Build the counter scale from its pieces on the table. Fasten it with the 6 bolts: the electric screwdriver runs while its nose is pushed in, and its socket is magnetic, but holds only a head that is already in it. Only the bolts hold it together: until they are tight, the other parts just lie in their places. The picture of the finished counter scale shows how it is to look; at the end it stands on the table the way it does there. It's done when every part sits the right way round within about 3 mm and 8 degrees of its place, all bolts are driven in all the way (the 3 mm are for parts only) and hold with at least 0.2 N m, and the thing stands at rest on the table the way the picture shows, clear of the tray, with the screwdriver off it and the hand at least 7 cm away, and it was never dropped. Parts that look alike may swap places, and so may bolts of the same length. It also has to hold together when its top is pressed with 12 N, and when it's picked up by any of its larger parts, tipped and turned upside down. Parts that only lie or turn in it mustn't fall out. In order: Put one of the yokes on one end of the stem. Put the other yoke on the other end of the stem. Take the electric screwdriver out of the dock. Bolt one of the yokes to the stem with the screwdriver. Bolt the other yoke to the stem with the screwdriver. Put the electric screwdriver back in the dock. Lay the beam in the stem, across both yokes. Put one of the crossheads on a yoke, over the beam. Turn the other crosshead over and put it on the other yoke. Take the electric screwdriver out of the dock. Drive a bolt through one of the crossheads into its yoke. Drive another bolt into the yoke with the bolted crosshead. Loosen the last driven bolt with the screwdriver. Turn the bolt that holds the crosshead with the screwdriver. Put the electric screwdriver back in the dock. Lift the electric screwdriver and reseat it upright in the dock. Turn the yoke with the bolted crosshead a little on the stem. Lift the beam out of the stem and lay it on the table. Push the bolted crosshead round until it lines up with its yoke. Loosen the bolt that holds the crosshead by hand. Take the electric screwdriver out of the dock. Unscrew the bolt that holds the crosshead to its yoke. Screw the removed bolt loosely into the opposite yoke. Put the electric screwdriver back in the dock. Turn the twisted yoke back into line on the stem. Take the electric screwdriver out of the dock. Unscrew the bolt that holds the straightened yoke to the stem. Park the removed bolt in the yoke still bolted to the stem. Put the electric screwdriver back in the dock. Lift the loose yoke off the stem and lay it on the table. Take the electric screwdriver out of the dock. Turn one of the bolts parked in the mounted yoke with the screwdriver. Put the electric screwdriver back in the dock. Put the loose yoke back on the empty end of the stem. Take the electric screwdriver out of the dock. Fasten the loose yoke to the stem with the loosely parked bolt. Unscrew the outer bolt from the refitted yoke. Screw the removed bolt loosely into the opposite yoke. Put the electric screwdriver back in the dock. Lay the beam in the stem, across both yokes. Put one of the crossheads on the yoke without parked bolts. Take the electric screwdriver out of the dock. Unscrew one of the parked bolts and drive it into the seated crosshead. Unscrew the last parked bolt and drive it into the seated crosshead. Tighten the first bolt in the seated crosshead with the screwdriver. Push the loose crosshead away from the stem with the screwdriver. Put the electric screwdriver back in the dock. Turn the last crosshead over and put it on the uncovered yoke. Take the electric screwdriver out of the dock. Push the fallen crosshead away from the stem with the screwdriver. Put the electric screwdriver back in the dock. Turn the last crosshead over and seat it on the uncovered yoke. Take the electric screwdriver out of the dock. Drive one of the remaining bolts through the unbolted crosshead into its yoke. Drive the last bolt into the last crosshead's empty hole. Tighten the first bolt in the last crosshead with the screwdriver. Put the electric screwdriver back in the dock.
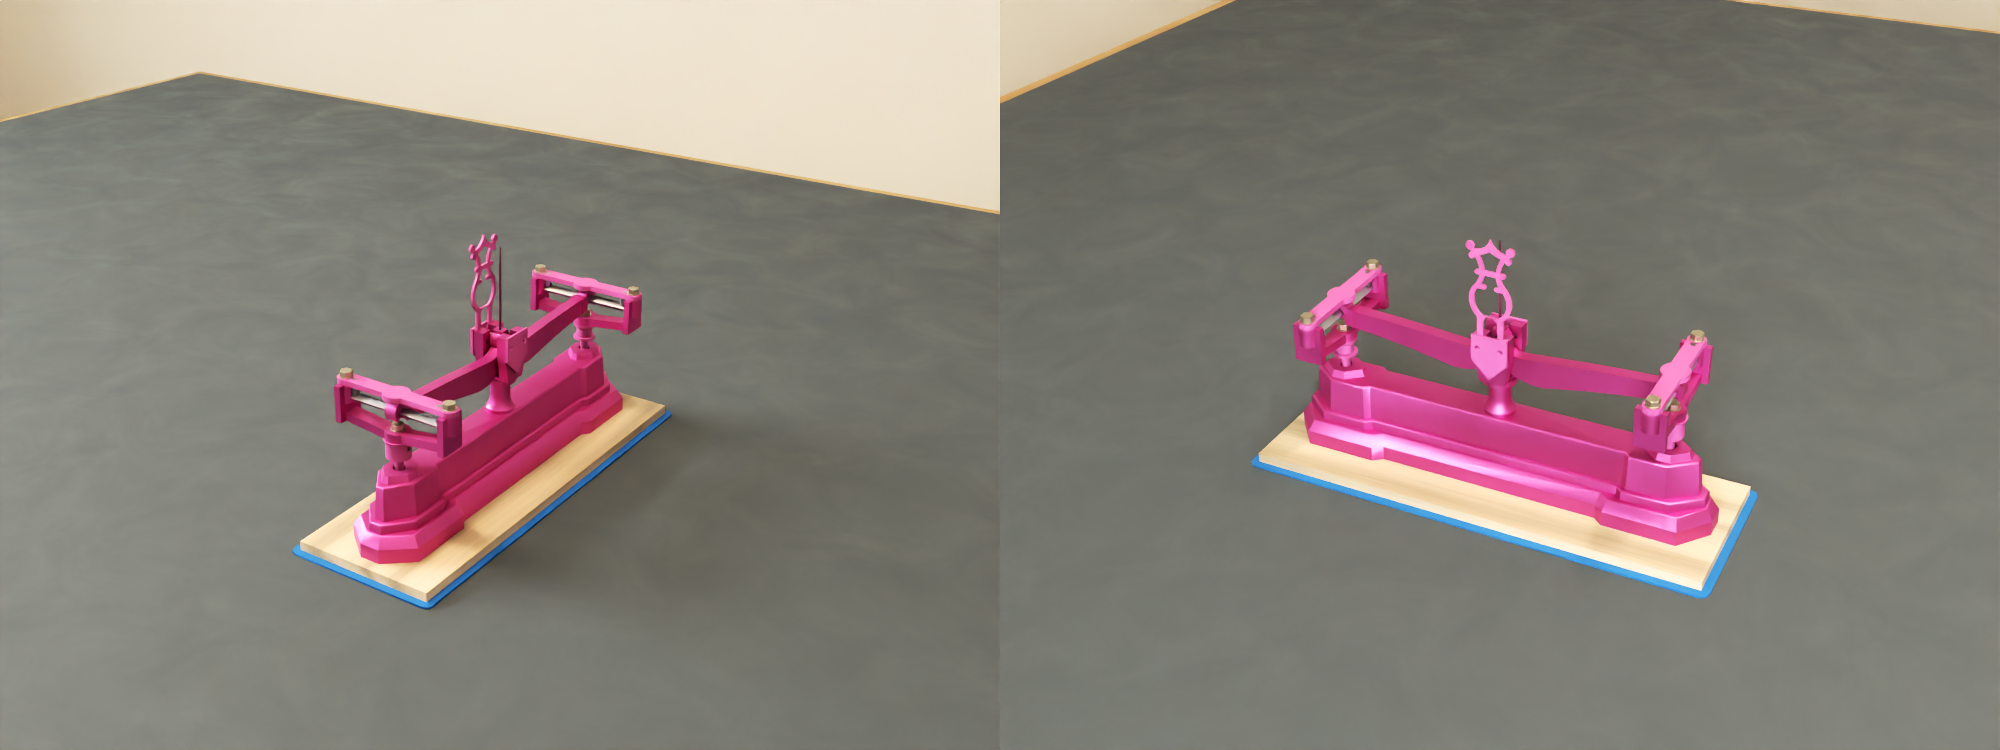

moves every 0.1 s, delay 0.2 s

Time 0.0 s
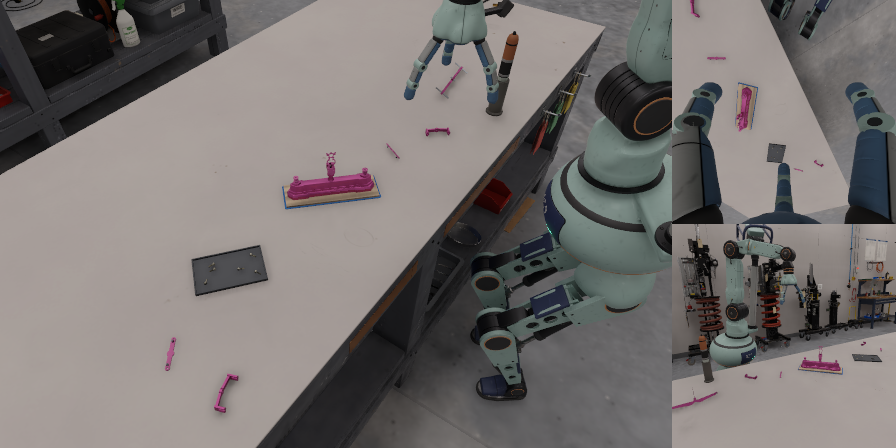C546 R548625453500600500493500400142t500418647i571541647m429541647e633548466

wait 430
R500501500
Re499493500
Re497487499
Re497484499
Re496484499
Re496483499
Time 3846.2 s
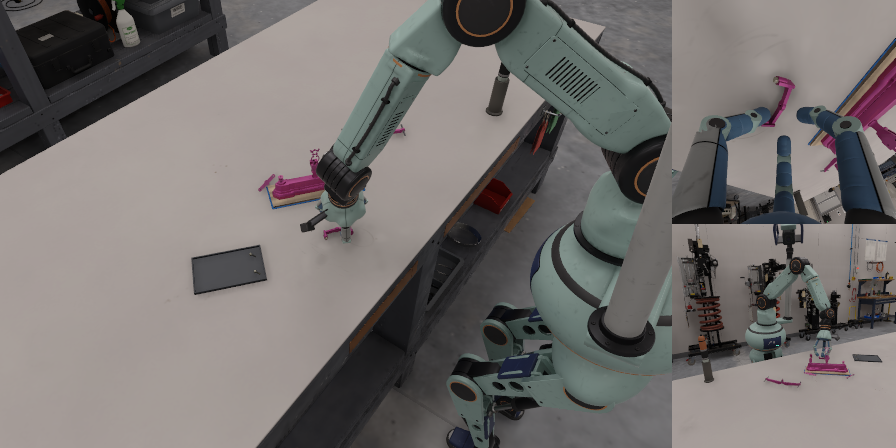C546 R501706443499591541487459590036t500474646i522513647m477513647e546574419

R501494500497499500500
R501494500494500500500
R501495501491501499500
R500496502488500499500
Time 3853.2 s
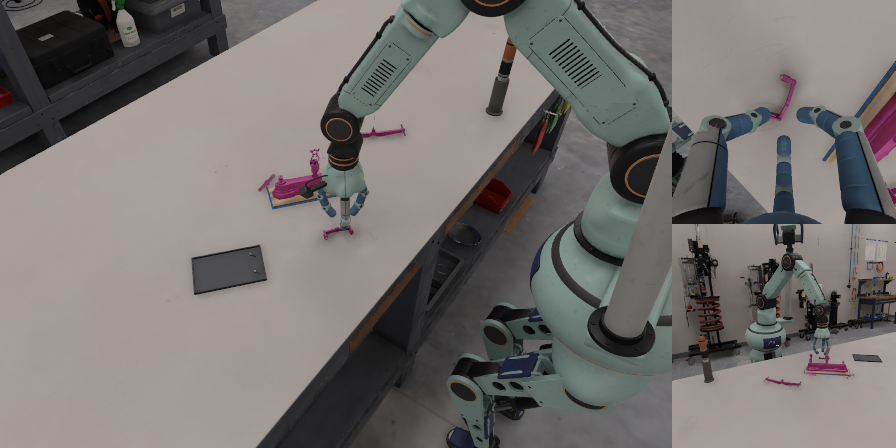C546 R501701443500600500493500600035t500474646i522513647m478513647e553569431

R503501500500517500500t500509497i486492494m512493495
R503502501500517500500t500511495i486492493m514492493
R503502501500517500500t500508497m510494495
R503502501500517500500t500495503i510506505m492505504
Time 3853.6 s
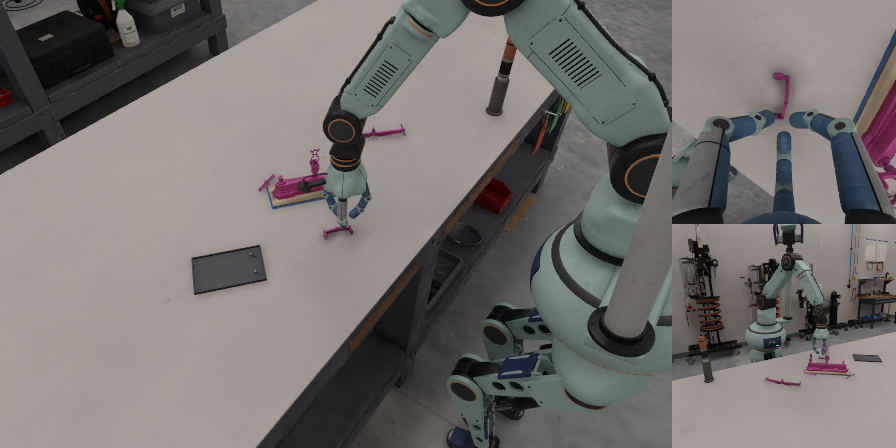C546 R502702444500600500517500599015t500481644i511507643m487507643e553570431

R503502500500516500500t500493505i512507507
R503502500500514500500i510506505m491506505
R502501500500510500500
R501500500500507500500
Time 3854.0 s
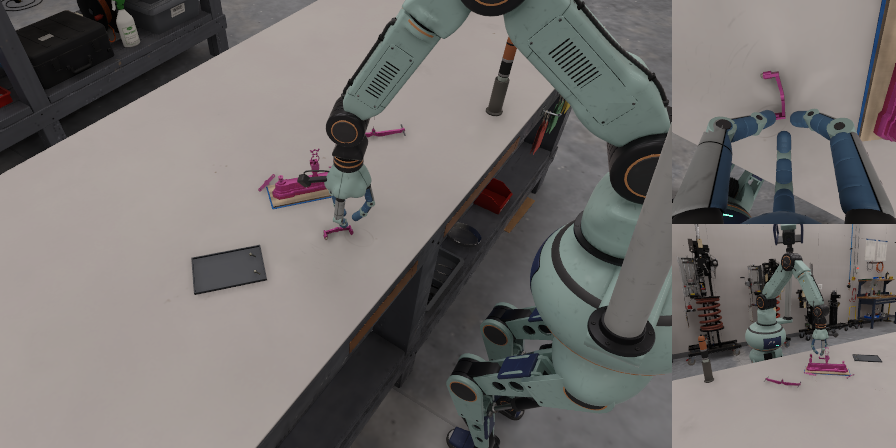C546 R504703444500600500541500591023t500480646i516509646m484510645e553570432

R501500500500504500500
hold
hold
R500500500500500500500
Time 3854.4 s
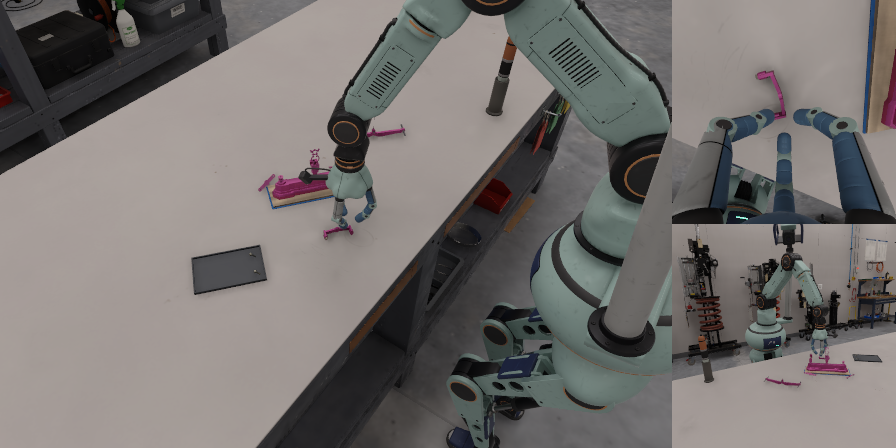C546 R504703444500600500549500587026t500479647i518511646m482511646e553569432

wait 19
R500501500
R500504500
R500506500
R500509500
R501510500
R501510500
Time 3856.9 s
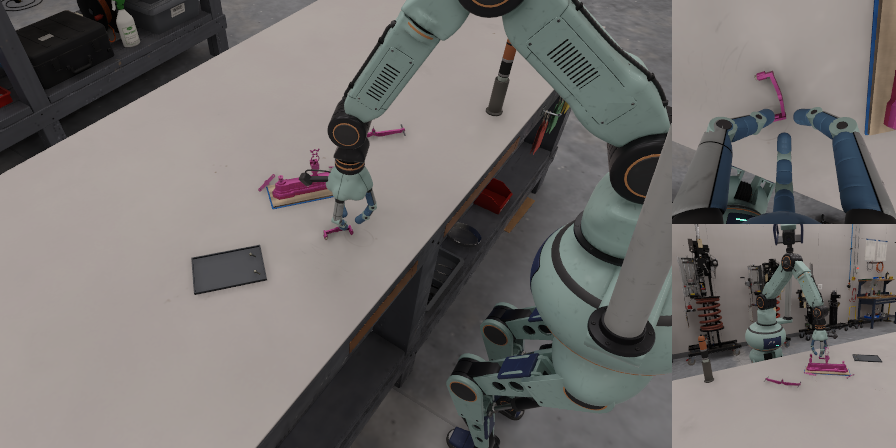C546 R504705444500600500549500587026t500479647i518511646m482511646e552571432

R500509500
R499507499
R500505499
R500504500
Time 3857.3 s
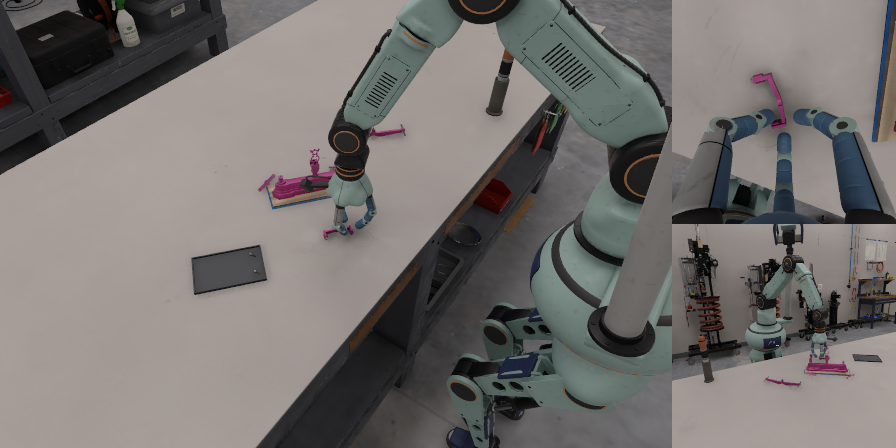C546 R504709444500600500549500587026t500479647i518511646m482511646e550574433

R500503500
hold
hold
hold
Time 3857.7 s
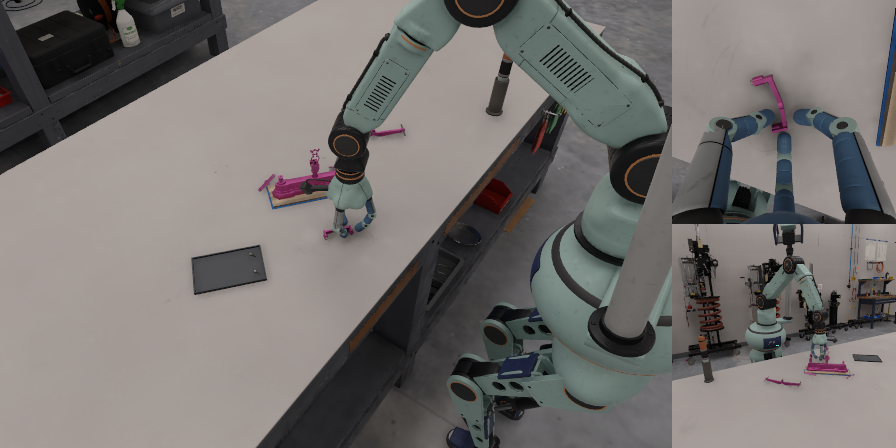C546 R504710444500600500549500587026t500479646i518510646m482511646e550574433

Rt500499500
hold
Rm499500501
Ri500500501
Rm499500500
Rt500505498i494497497m506496497
Rt500510496i488493494m512493494
Rt500513495i484491492m515491492
Rm511494494
Rt500506498i494496497m507495497
Rt500506498i495497498m507495497
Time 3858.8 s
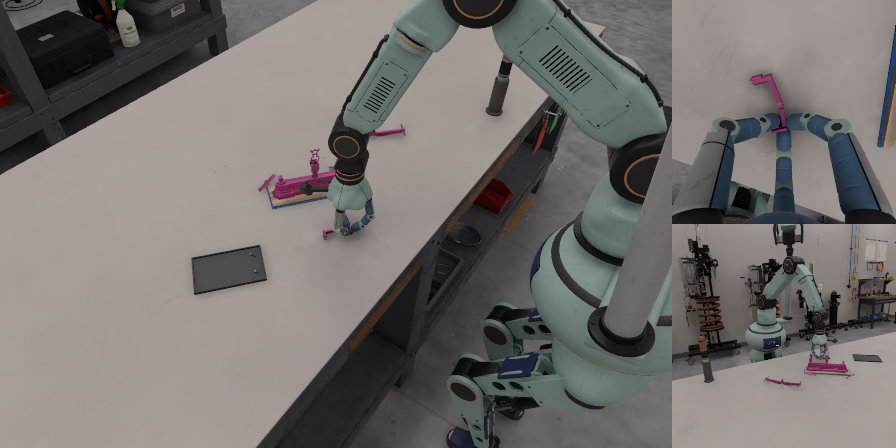C546 R504711443500600500549500587004t500488643i507504641m492505642e549574433

Rt500507497
Ri494496497m508495496
Rt500508496i493496496m509494495
Rt500508497
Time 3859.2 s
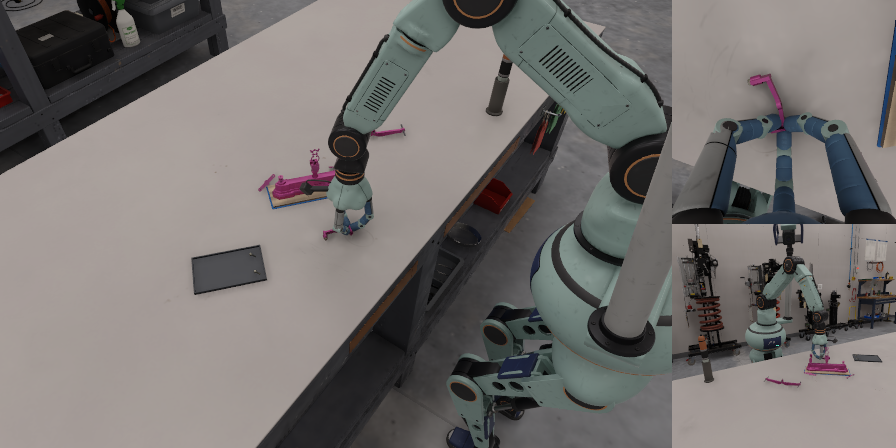C546 R504711444500600500549500587003t500489644i507504642m492505643e549574433

Rm508494495
R500501501
hold
hold
hold
Rt500508496
Ri494496497
hold
Rm508493495
hold
Ri494496496
R500502500
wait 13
Rm508493494
hold
hold
Ri495496497
hold
hold
hold
Rm507492495
hold
hold
hold
hold
hold
hold
Rt499508495
hold
hold
hold
hold
hold
Rt499508496
Rt499508496
Rt499508496
Rt499508496
Rt499508496
Rt499508496
Rt499508496
Rt499508496
Rt499508496
Rt499508496
Rt499508496
Rt499508496
Rt499508496
Rt499508496
Rt499509496
Rt499509496
Rt499509496
Rt499508495
Rt499508495m508492494
Rt499508495
Rt499508496
Rt499508496
Rt499509496
Rt499509496
Rt499509496
hold
Rt499509495
R500500500t499509495i496496497
R500499500t499509495
R499498500t499509495
R499495500t499509495
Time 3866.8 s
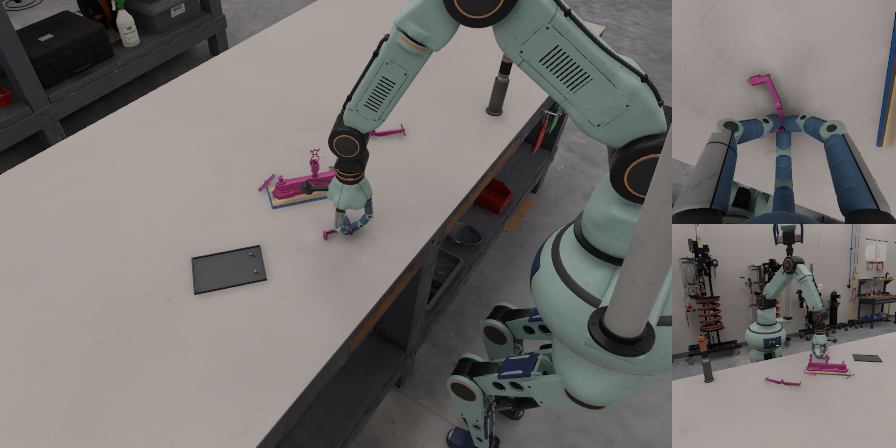C546 R504710444500600500549500587003t500489644i507504643m492504643e550574433

R500491500t499509495
R500488500t499509495i495497497
R500486500t499509495
R500485500t499509495m507493495
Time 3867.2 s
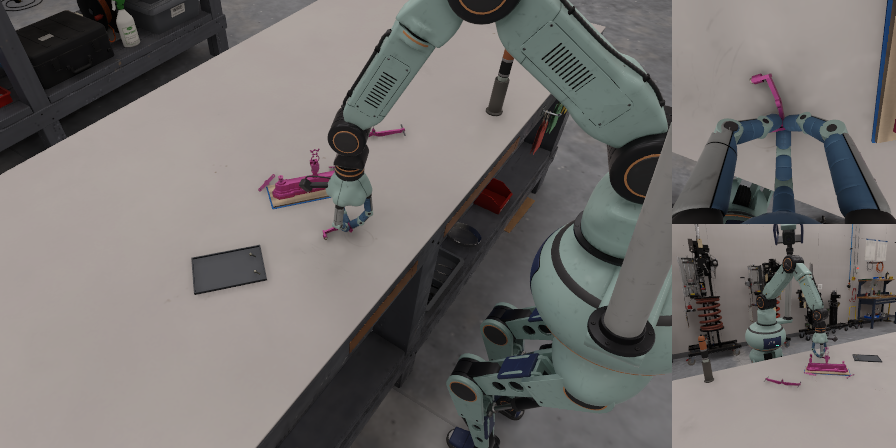C546 R504708444500600500549500587002t500489644i507503643m493504643e551573432

R500485500t499508496
R500486500t499508496
R500491500t499508496
Rt499508496
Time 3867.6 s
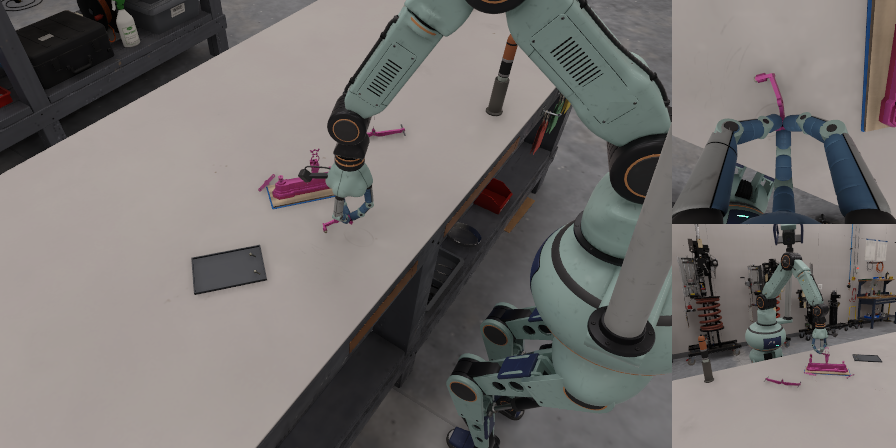C546 R504700444500600500549500587002t500489644i507503643m492504643e554568431

Rt499508496
R500500500t499508496
Rt499508496
Rt499508496
Rt499508496
Rt499508496
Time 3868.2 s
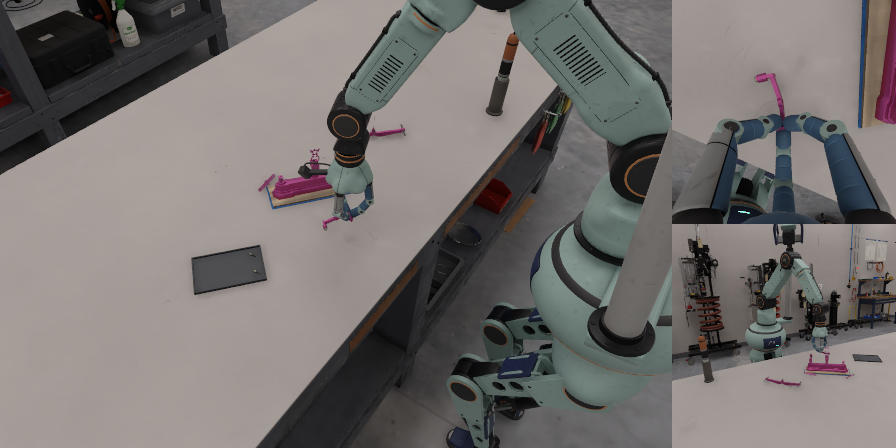C546 R504700444500600500549500587002t500489644i507504643m492504643e555567431

Rt499508496
Rt499508496
Rt499508496
Rt499508496
Rt499508496
Rt499508496
Rt499508496
Rt499508496
Rt499508495
Rt499508495
Rt499508496
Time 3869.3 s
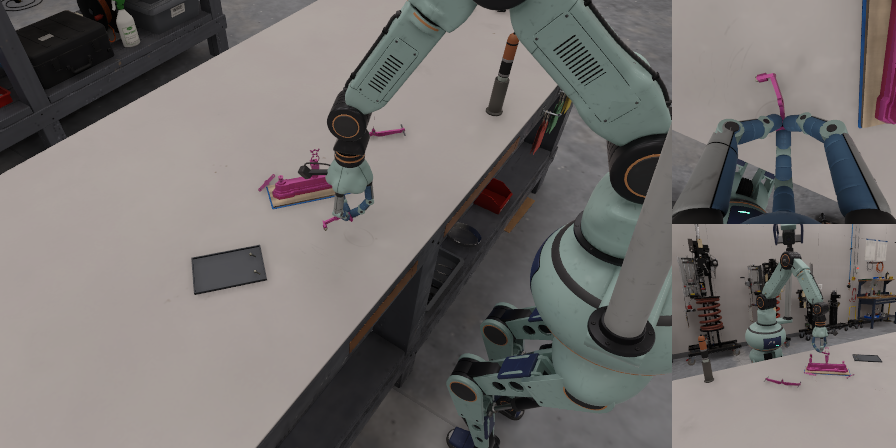C546 R504700444500600500549500587002t500489644i507504643m492504643e555567431

Rt499508496
Rt499508496m508493495
Rt499508496
Rt499508496
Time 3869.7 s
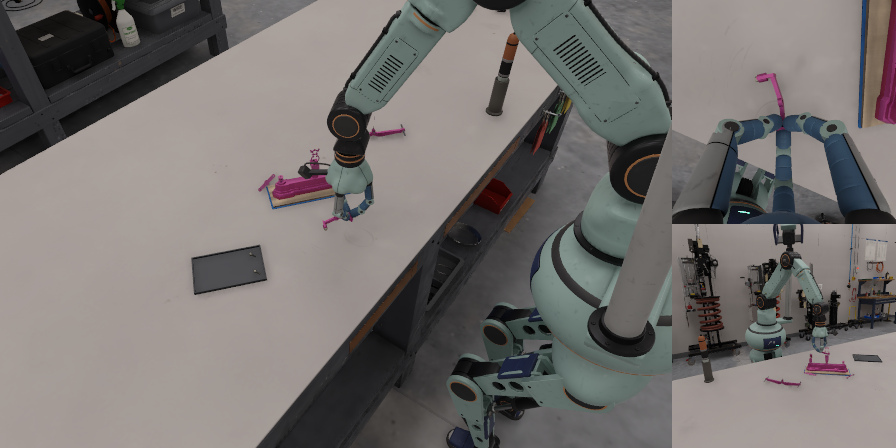C546 R504700444500600500549500587002t500489644i507504643m492504643e555567431

Rt499508495
Rt499508495m508493494
Rt499508495
Rt499508496
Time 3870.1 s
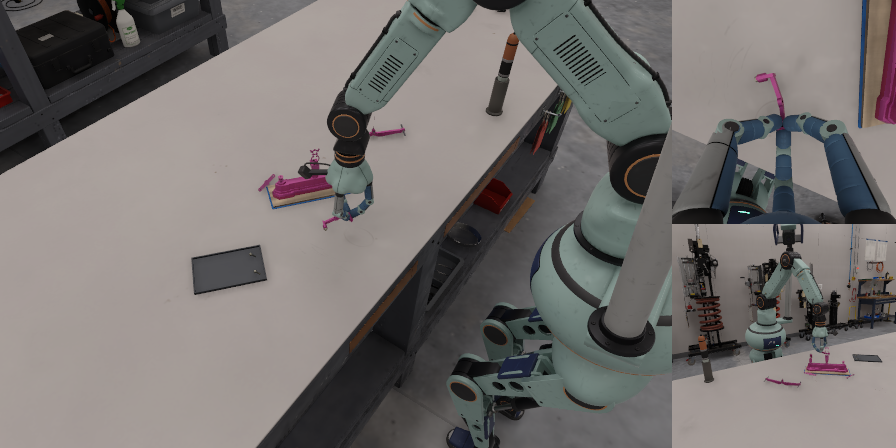C546 R504700444500600500549500587002t500489644i507504643m493504643e555567431

Rt499507496
Rt499507496
Rt499508496
Rt499508496i494497497
Rt499508496
Rt499508496
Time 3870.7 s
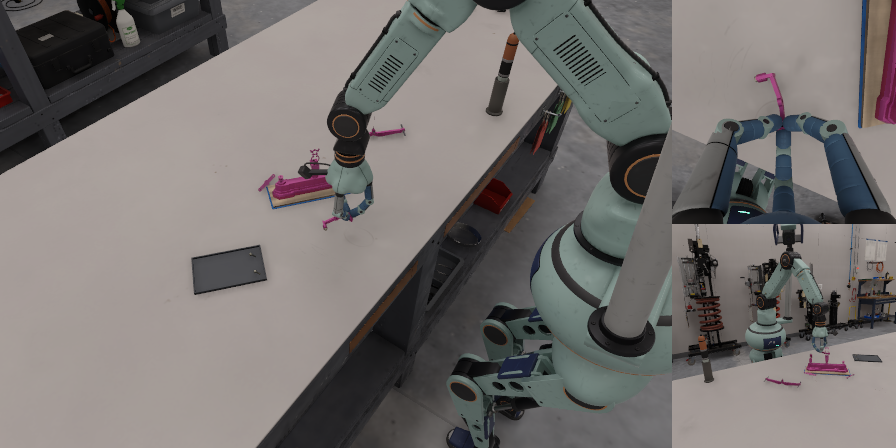C546 R504700444500600500549500587002t500489644i507504643m493504643e555567431

Rt499507496
Rt499507496
Rt499508496
Rt499508496
Rt499507496
Rt499507496
Rt499507496
Rt499507496
Rt499507496
Rt499507496m508494494
Rt499507496
Rt499507496
Rt499507496
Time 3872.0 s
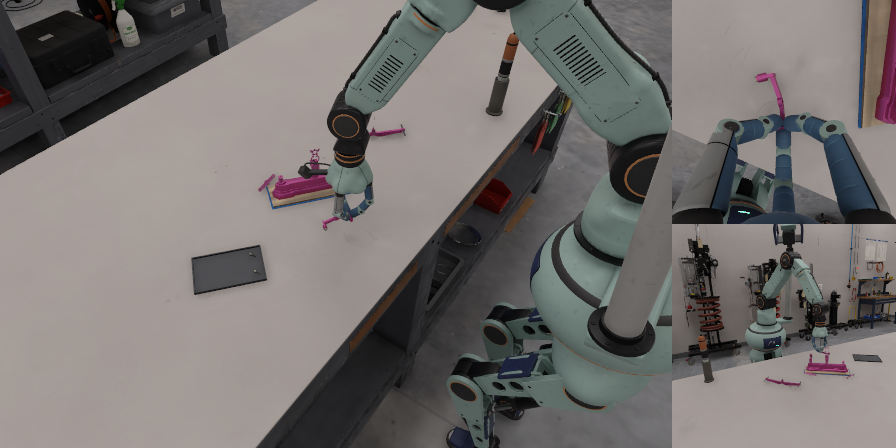C546 R504700444500600500549500587002t500489644i507504643m493504643e555567431

Rt499507496
Rt499507496
Rt499507496
Rt499507496
Rt499507496
Rt499507496
Rt499507496
Rt499507496
Rt499507496
Rt499507496
Rt499507496i494496496
Rt499507496
Rt499507496
Rt499507496i494497496
Rt499507496
Rt499507496
Rt499507496
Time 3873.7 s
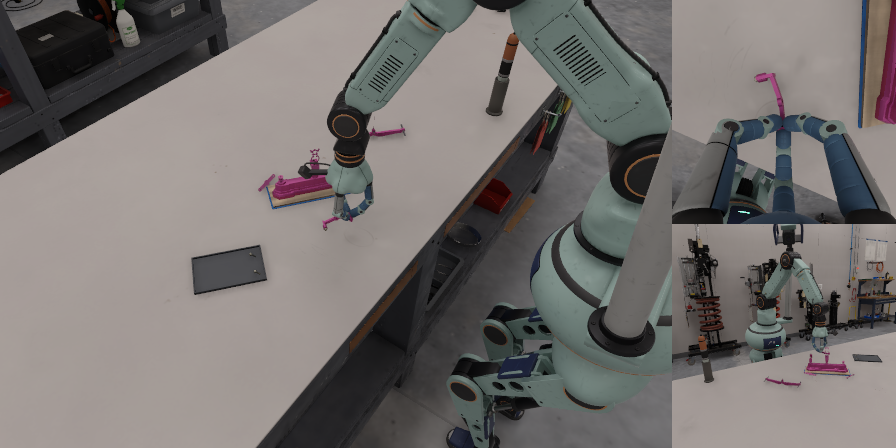C546 R504700444500600500549500587002t500489644i507504643m493504643e555567431

Rt499507496
Rt499507496
Rt499507496
Rt499507496
Rt499507496
Rt499507496
Rt499507496
Rt499507496
Rt499507496
Rt499507496
Rt499507496
Rt499507496
Rt499507497
Rt499507497
Rt499507496
Rt499507496
Rt499507496
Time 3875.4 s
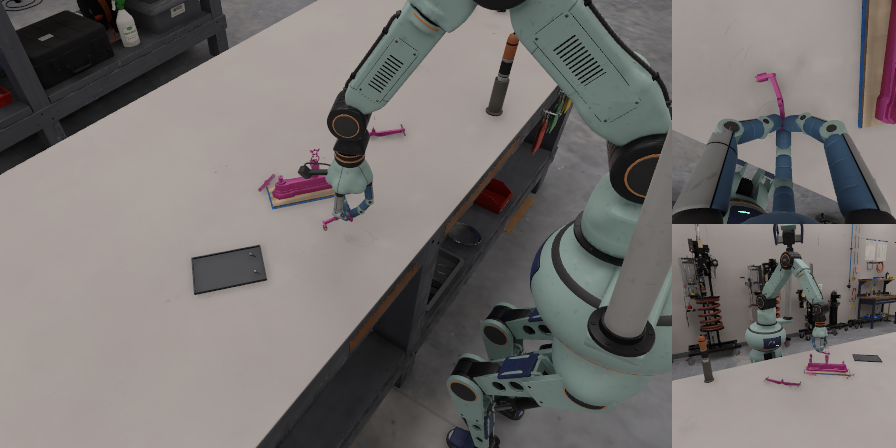C546 R504700444500600500549500587002t500489644i507504643m493504643e555567431

Rt499507496
Rt499507496
Rt499507496
Rt499507496m509494494
Rt499507497
Rt499507497
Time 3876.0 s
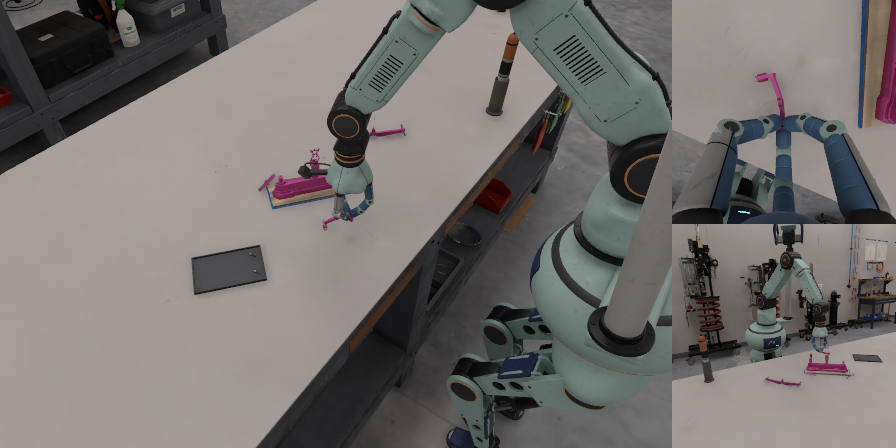C546 R504700444500600500549500587002t500489644i507504643m493504643e555567431

Rt499507496
Rt499507496
Rt499507496
Rt499506496i494496496
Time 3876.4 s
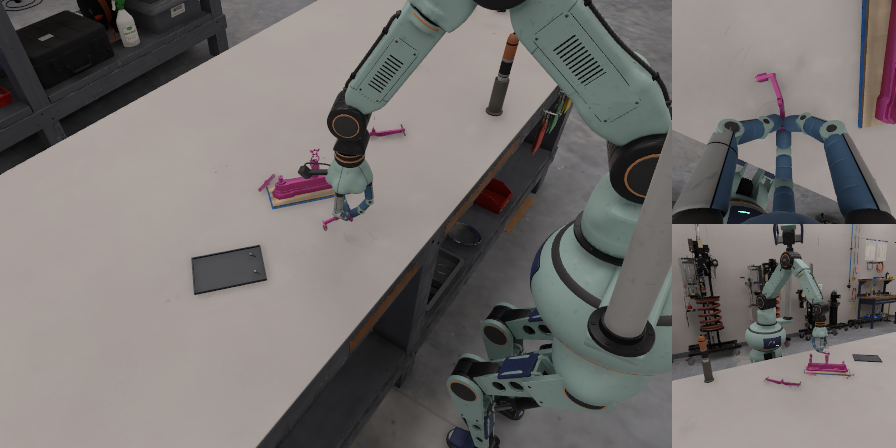C546 R504700444500600500549500587002t500489644i507504643m493504643e555567431

Rt499506496
Rt499507497
Rt499507497
Rt499507497
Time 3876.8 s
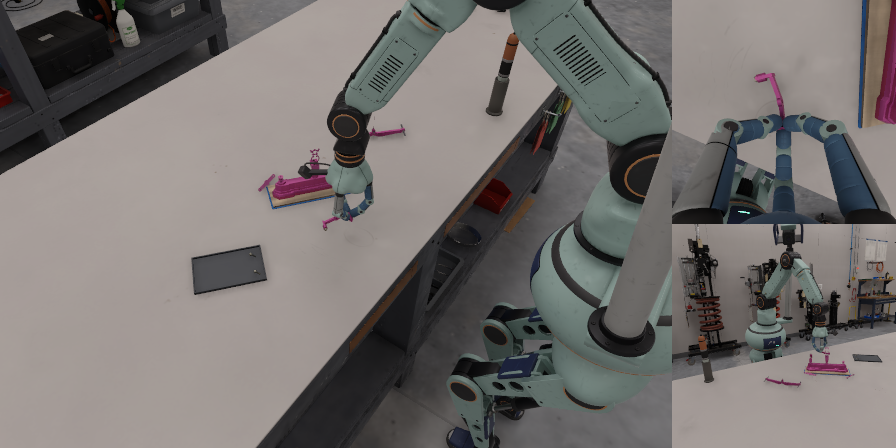C546 R504700444500600500549500587002t500489644i507503643m493504643e555567431

Rt499507496i494497496
Rt499507496
Rt499507496
Rt499507496
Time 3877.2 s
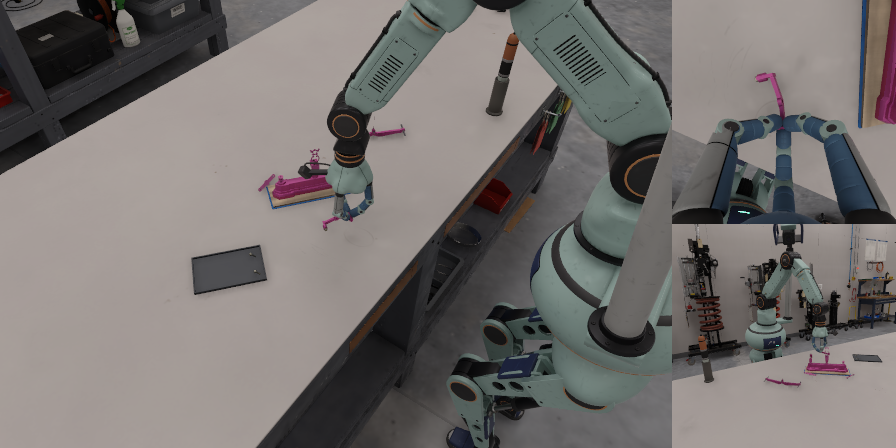C546 R504700444500600500549500587002t500489644i507504642m493504643e555567431

Rt499506496
Rt499506497
Rt499506497
Rt499507497
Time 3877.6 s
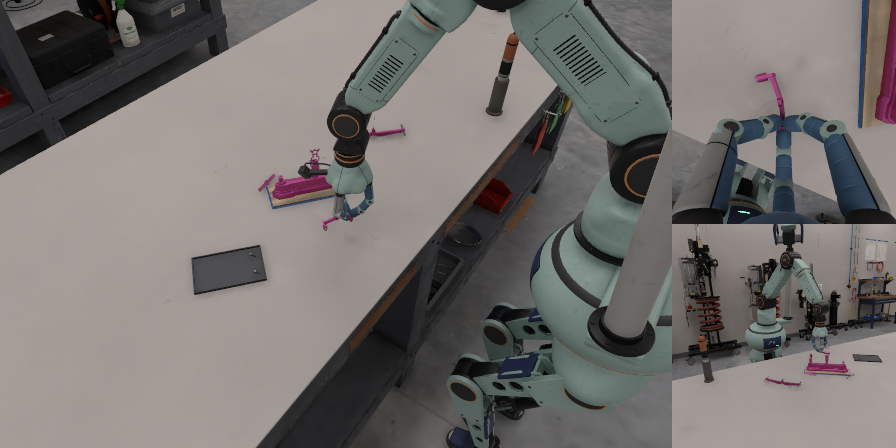C546 R504700444500600500549500587002t500489643i507504642m493504643e555567431

Rt499507497
Rt499507496
Rt499507496
Rt499507496
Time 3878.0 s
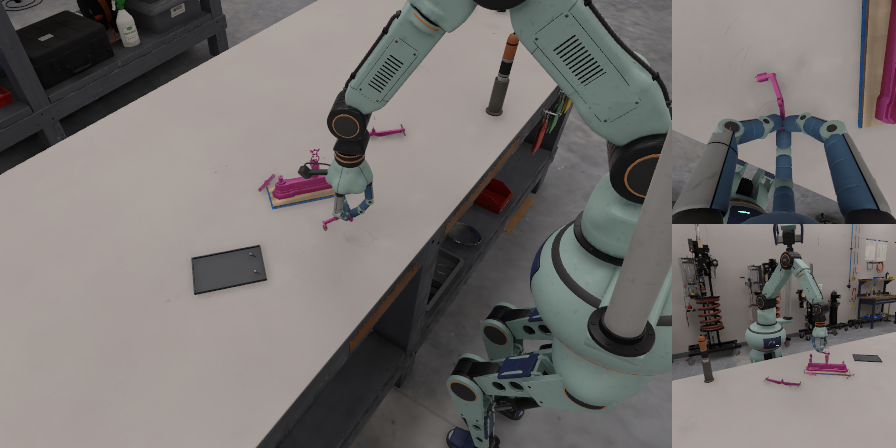C546 R504700444500600500549500587002t500489644i507504642m493504643e555567431

Rt499506496
Rt499506497
Rt499506497
Rt499507497
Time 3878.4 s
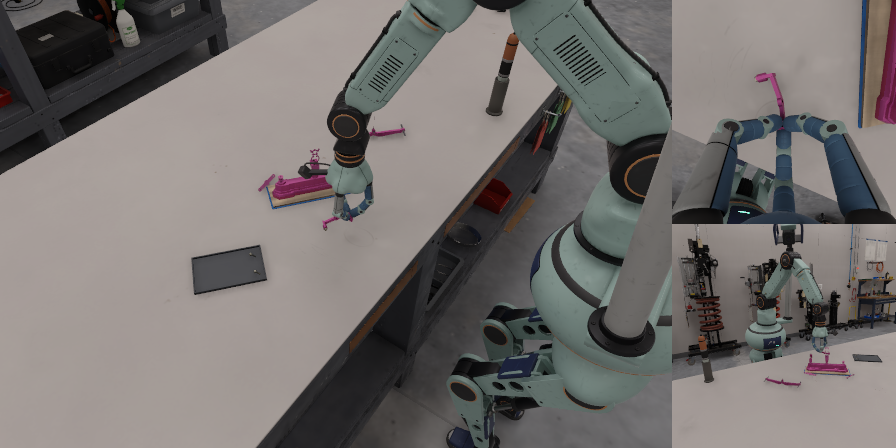C546 R504700444500600500549500587002t500489643i507504642m493504643e555567431

Rt499507497
Rt499507496
Rt499507496
Rt499507496
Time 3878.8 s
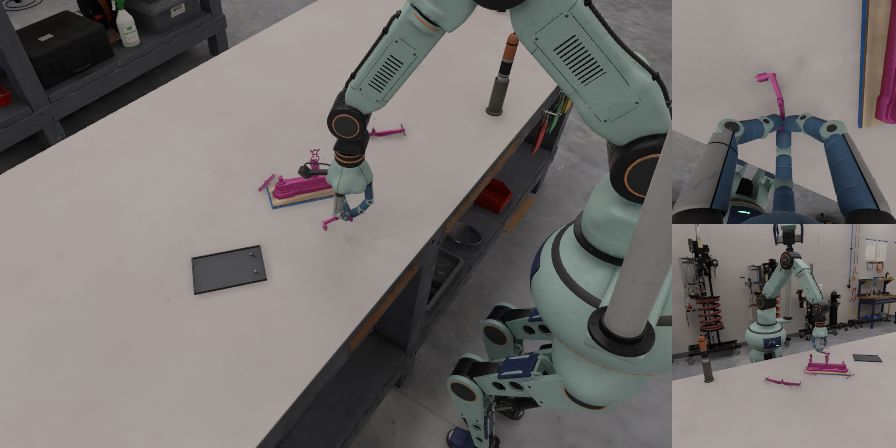C546 R504700444500600500549500587002t500489644i507504642m493504643e555567431

Rt499506497
Rt499506497
Rt499506497
Rt499507497
Rt499507497
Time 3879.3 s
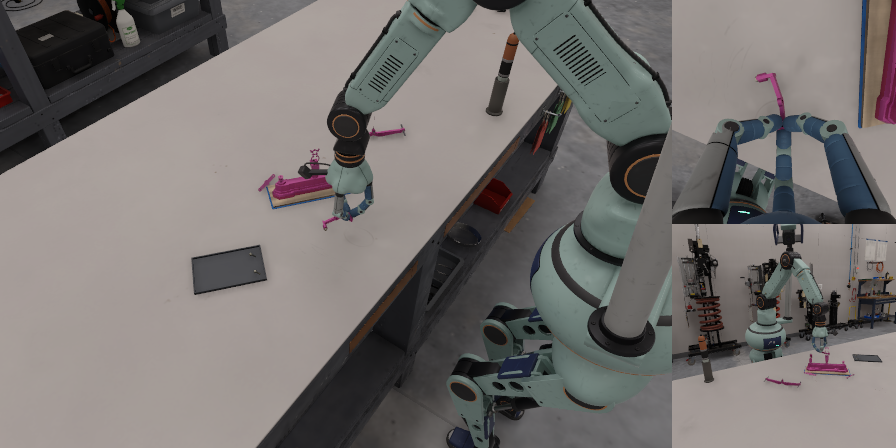C546 R504700444500600500549500587002t500489644i507504642m493504643e555567431

Rt499507497
Rt499507496
Rt499507496
Rt499507496
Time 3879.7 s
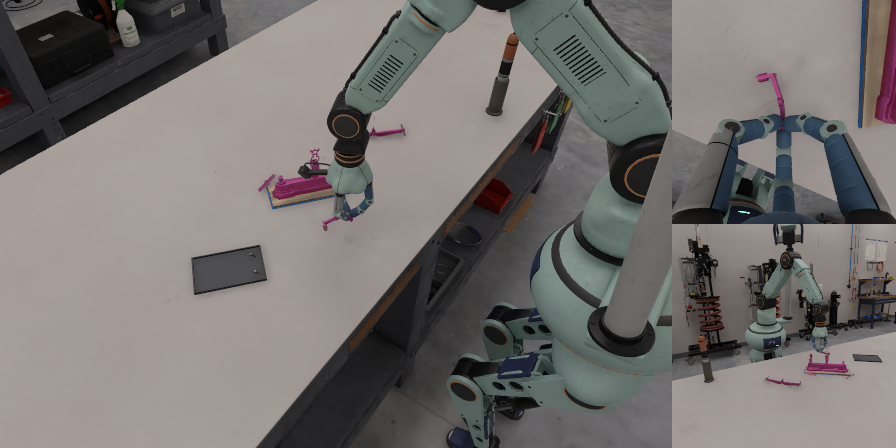C546 R504700444500600500549500587002t500489644i507504642m493504643e555567431

Rt499506497
Rt499506497
Rt499506497
Rt499506496
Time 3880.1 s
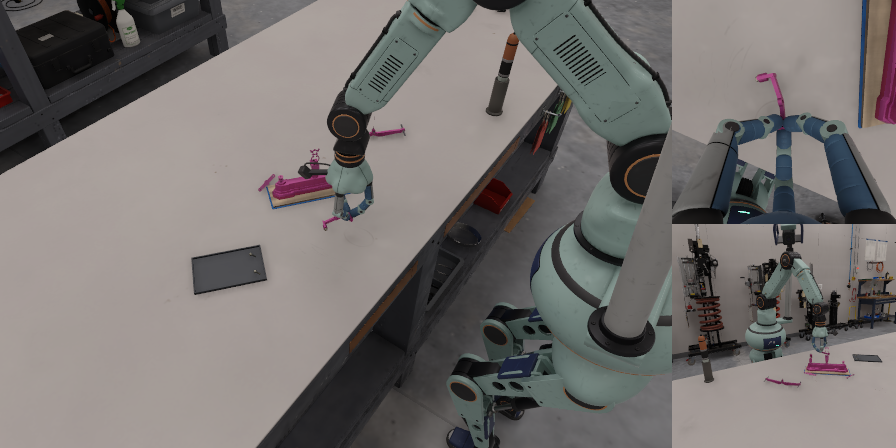C546 R504700444500600500549500587001t500490644i507504642m493504643e555567431

Rt499507496
Rt499507496i495497497
Rt499506497
Rt499506497
Rt499506497
Rt499507497
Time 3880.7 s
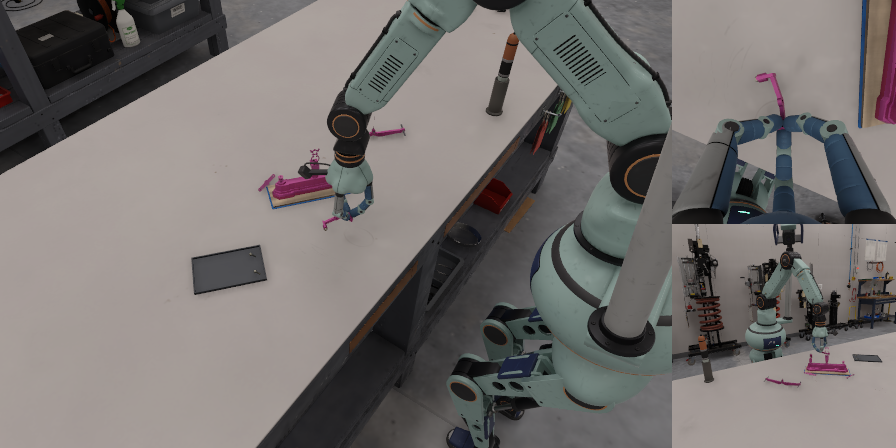C546 R504700444500600500549500587002t500489644i507504642m493504643e555567431

Rt499507497
Rt499507497
Rt499507496m509493494
Rt499507496
Rt499507496
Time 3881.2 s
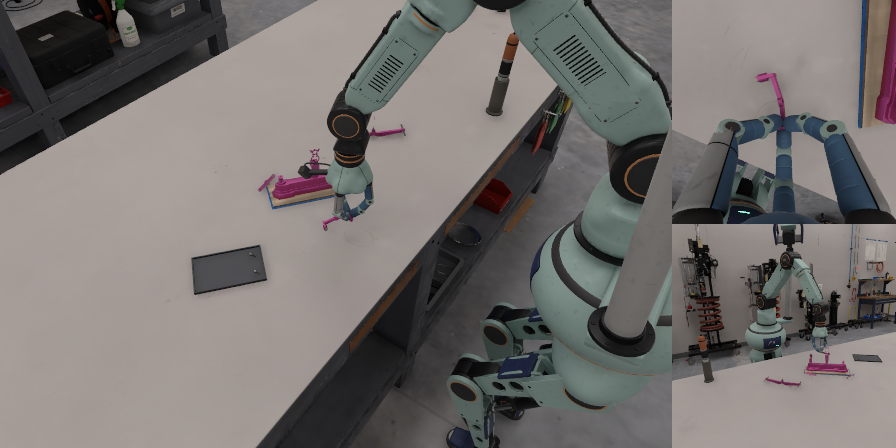C546 R504700444500600500549500587002t500490644i507504642m493504643e555567431

Rt499506497
Rt499506497
Rt499506497
Rt499507496
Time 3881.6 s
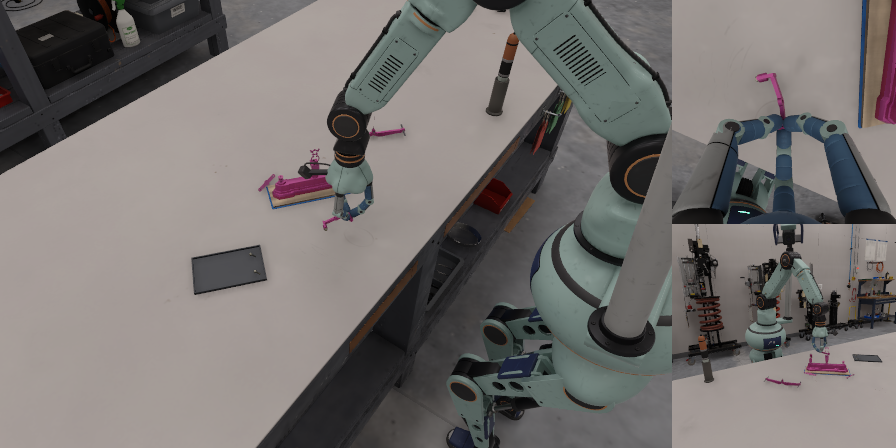C546 R504700444500600500549500587002t500490644i507504642m493504643e555567431

Rt499507496
Rt499507496
Rt499506497
Rt499506497
Rt499506496
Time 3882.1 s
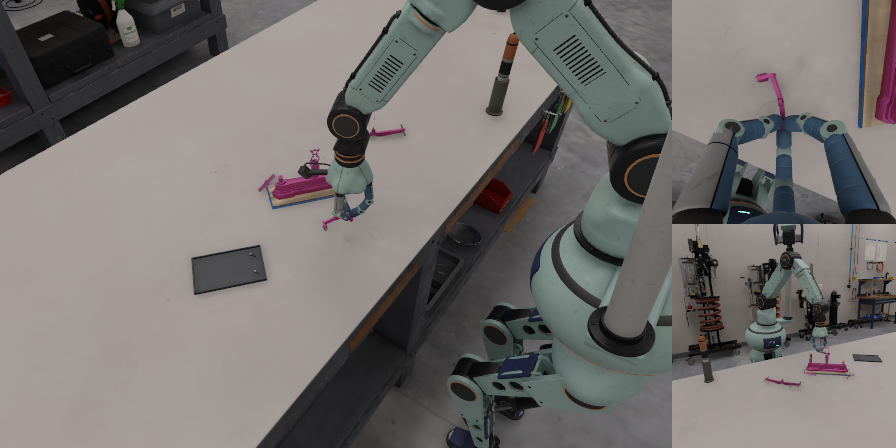C546 R504700444500600500549500587001t500490644i507504642m493504643e555567431

Rt499507496
Rt499507496
Rt499507497
Rt499507497
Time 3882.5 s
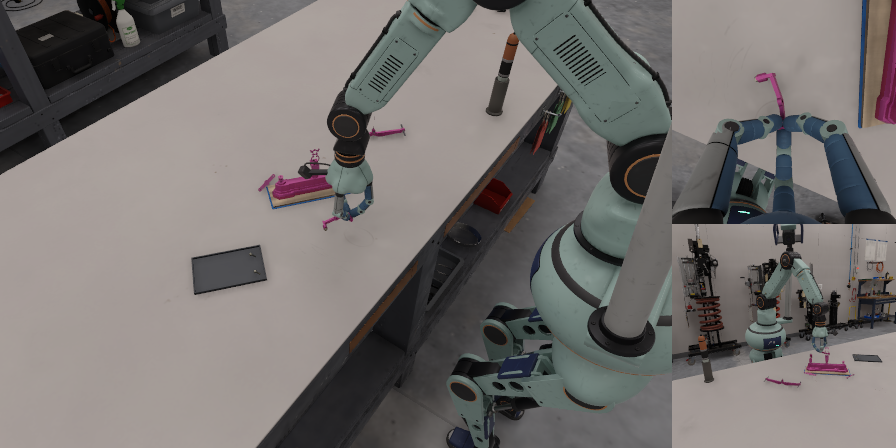C546 R504700444500600500549500587001t500489644i507504642m493504643e555567431

Rt499507497
Rt499507496
Rt499507496
Rt499507496
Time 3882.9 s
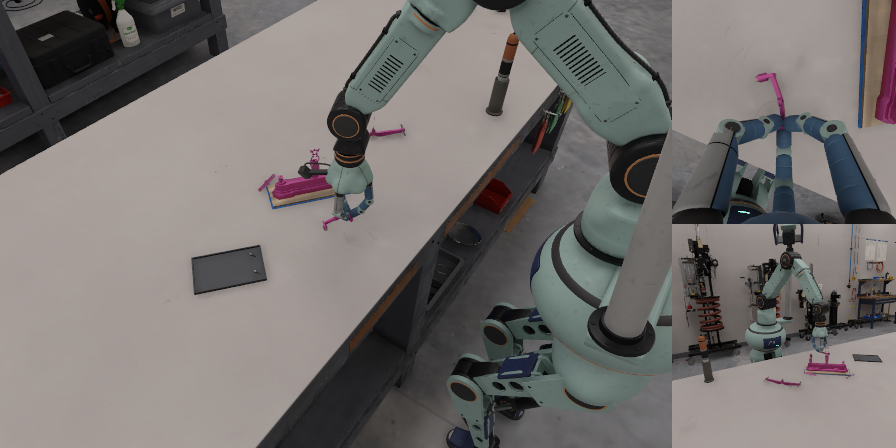C546 R504700444500600500549500587001t500490644i507504642m493504643e555567431

Rt499506496m509493493
Rt499506496
Rt499507496
Rt499507497
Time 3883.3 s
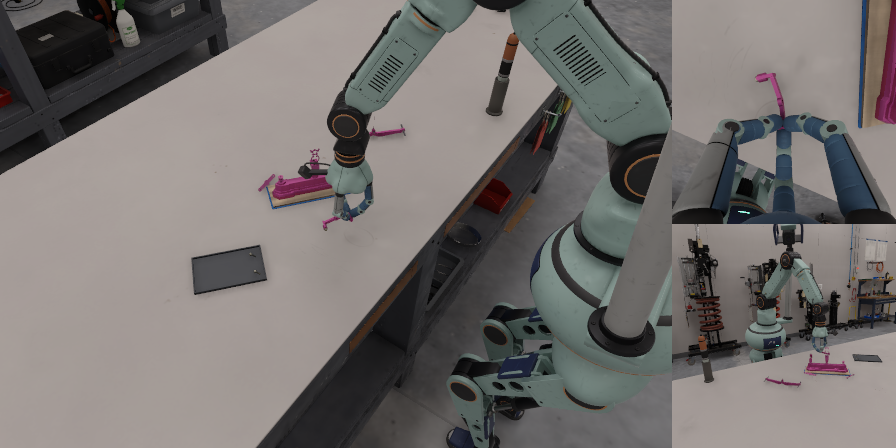C546 R504700444500600500549500587001t500489644i507504642m493504643e555567431

Rt499507497
Rt499507497
Rt499507496
Rt499507496
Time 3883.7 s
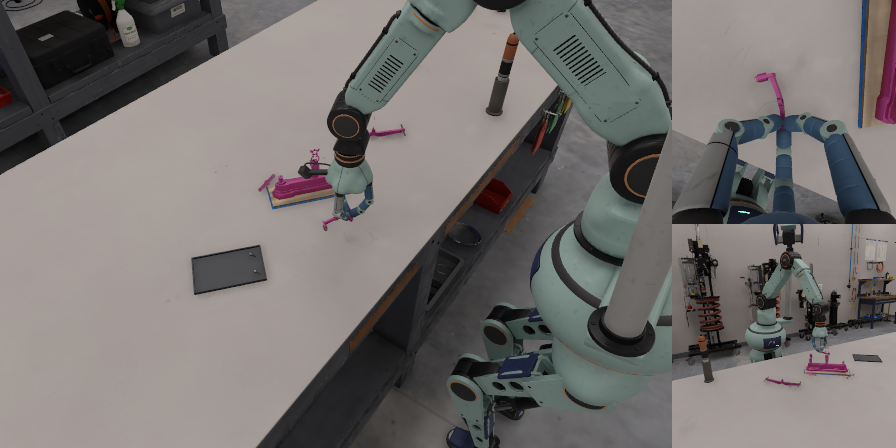C546 R504700444500600500549500587001t500489644i507504642m493504643e555567431

Rt499507496
Rt499506496
Rt499506497
R500503500t499507497
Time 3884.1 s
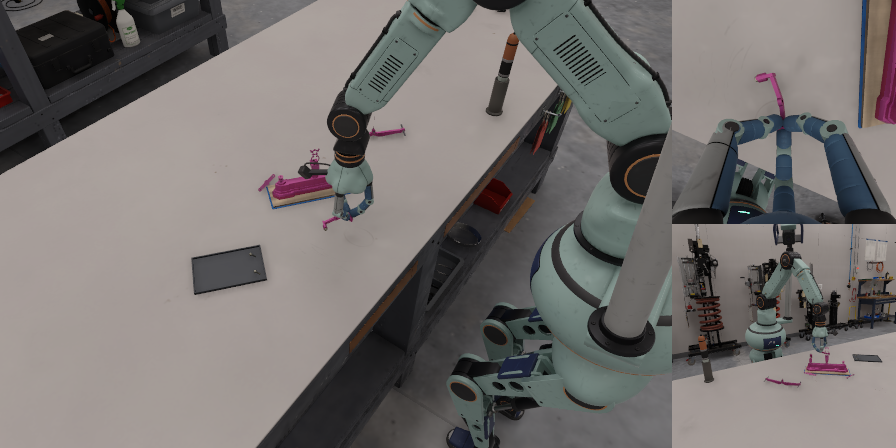C546 R504700444500600500549500587001t500490644i507504642m493504643e555567431

R500506500t499507497
R500510500t499507496
R500512500t499507496
R500512500t499507496
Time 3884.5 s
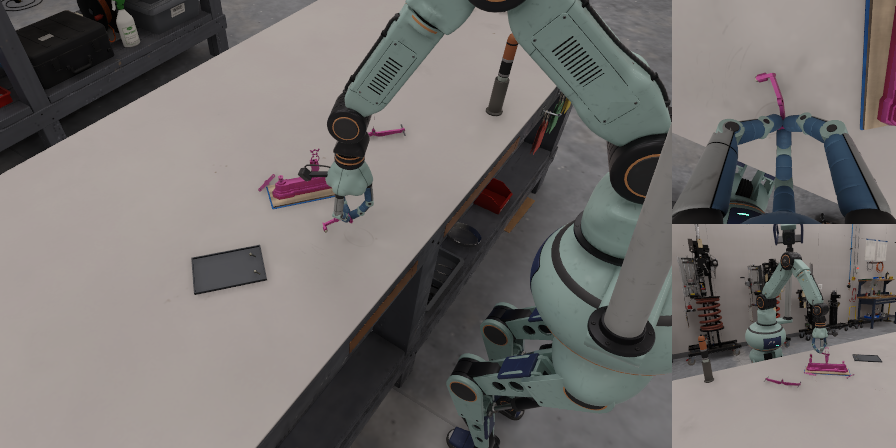C546 R504702444500600500549500587001t500490644i507504642m493504643e554569431

R500510500t499506497
R500508500t499506497
R500506500t499506496
R500505500t499506496
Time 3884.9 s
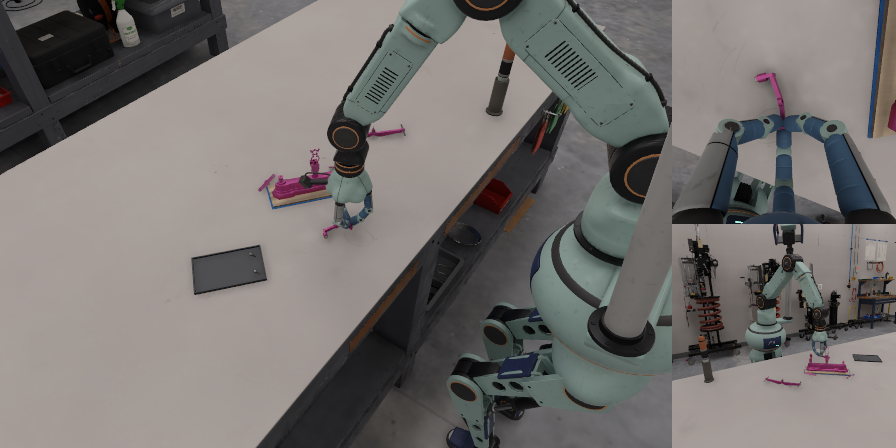C546 R504707444500600500549500587001t500490644i507504642m493504643e551572432

R500505500t499506497m508493494
R501505500t499506497
R501505500t499506497
R501504500t499506497
